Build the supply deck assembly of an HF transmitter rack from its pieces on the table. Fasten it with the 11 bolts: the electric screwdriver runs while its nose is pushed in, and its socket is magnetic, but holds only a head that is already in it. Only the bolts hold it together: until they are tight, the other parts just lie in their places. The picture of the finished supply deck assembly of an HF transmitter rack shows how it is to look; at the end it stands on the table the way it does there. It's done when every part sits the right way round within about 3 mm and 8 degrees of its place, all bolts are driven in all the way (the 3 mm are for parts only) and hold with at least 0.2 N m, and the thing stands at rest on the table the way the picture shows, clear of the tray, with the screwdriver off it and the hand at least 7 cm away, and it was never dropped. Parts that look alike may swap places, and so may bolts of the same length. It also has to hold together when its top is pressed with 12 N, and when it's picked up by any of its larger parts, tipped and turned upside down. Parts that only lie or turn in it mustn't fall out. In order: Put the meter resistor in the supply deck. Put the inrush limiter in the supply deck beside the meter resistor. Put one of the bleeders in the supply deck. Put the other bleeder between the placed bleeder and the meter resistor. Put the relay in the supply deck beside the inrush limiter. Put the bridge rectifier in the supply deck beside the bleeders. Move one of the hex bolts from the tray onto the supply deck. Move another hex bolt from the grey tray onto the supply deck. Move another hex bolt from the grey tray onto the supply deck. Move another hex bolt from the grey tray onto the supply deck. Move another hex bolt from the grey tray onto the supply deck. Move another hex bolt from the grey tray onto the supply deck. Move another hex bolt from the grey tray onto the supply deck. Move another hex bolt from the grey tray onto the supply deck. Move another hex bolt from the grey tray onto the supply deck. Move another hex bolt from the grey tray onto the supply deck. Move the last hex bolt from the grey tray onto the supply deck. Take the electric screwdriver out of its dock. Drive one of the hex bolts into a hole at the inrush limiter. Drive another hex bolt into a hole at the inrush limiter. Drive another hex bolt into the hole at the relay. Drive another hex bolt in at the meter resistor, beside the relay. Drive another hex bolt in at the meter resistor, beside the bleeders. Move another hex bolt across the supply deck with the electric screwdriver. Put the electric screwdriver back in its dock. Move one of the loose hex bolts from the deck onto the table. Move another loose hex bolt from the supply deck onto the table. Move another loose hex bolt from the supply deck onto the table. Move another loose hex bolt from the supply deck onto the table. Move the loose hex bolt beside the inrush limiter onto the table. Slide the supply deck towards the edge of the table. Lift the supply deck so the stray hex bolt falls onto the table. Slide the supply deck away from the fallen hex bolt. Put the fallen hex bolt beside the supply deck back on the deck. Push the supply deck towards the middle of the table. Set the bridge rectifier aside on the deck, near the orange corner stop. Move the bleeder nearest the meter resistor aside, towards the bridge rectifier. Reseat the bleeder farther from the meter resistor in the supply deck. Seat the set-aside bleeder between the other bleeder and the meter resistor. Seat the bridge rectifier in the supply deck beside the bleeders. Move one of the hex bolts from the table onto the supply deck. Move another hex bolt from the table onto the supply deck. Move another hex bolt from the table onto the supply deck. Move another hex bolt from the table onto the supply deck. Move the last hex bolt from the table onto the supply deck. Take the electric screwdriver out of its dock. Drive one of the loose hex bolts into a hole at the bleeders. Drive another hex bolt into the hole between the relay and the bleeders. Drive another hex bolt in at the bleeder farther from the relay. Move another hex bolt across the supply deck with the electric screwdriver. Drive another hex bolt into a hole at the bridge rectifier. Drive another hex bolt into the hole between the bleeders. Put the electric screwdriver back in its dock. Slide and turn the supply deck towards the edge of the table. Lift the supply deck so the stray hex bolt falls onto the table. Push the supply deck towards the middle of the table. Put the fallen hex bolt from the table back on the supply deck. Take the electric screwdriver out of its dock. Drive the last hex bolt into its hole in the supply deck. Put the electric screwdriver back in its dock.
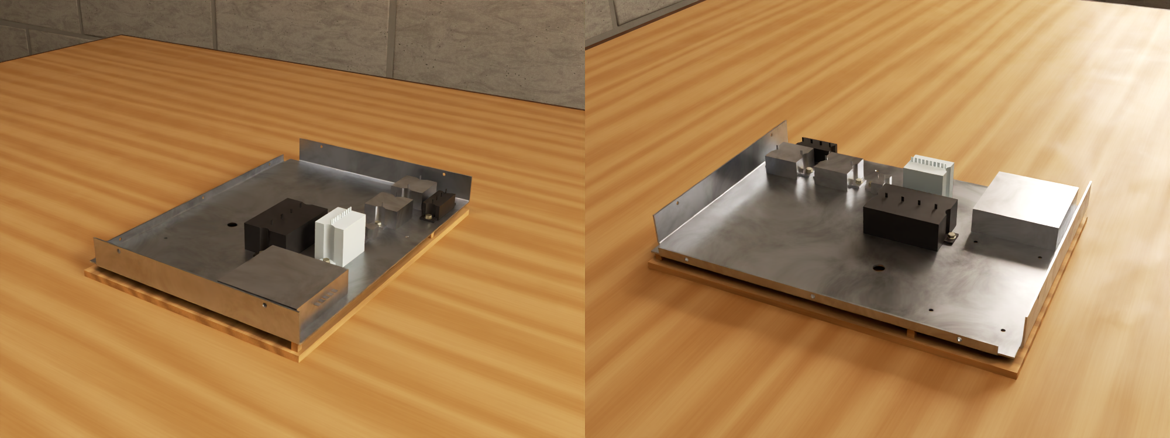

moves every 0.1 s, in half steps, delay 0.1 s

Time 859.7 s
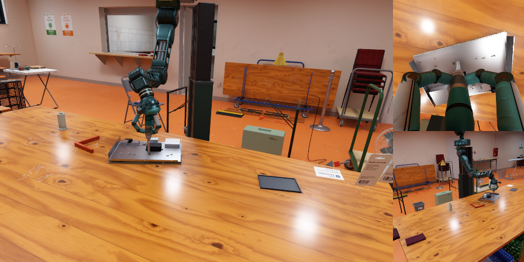C520 R454596498498600498425500566024t500479636i518511636m484509636e453544576

Ri484484485m513486486
Ri484484485m513486486
R498496501i484484485m513486486
Ri484484485m513486486
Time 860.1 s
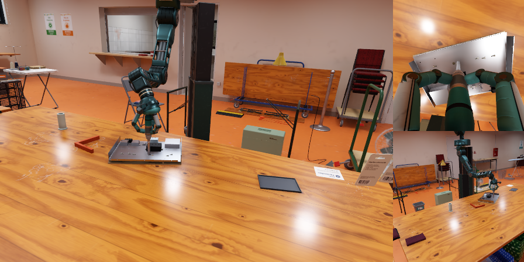C520 R454596498498600498425500566024t500479636i518511636m484509636e453544576

R500496500i484484485m513486486
Ri484484485m513486486
Ri484484485m513486486
Ri484484486m513486487
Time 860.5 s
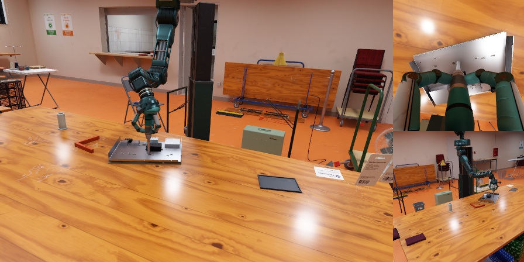C520 R454595498498600498425500566024t500479636i518511636m484509636e453544575

Ri484484486m513486487
Ri484484485m513486486
Ri484484485m513486486
Ri484484485m513486486
Ri484484485m513486486
Ri484484485m513486486
Ri484484485m513486486
Ri484484485m513486486
Ri484484486m513486487
Ri484484486m513486487
Ri484484485m513486486
Ri484484485m513486486
Ri484484485m513486486
Ri484484486m513486487
Ri484484486m513486487
Ri484484485m513486486
Ri484484485m513486486
Ri484484485m513486486
Ri484484486m513486487
Ri484484486m513486487
Ri484484485m513486486
Ri484484485m513486486
Ri484484485m513486486
Ri484484486m513486487
Ri484484486m513486487
Ri484484485m513486486
Ri484484485m513486486
Ri484484485m513486486
Ri484484486m513486487
Ri484484486m513486487
Ri484484485m513486486
Ri484484485m513486486
Ri484484485m513486486
Ri484484486m513486487
Ri484484486m513486487
R506498501500500503500i484484485m513486486
R510500502499500506500i484484485m513486486
